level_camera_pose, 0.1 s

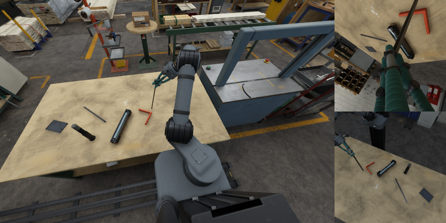R -89 578 639, -71 70 -1, 70 71 1, 17. Base. Camera 882, 0 83 56, 100 0 0
R478645410429570499570571501017 B500500500

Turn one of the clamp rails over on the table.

R484646410429571499571571501015
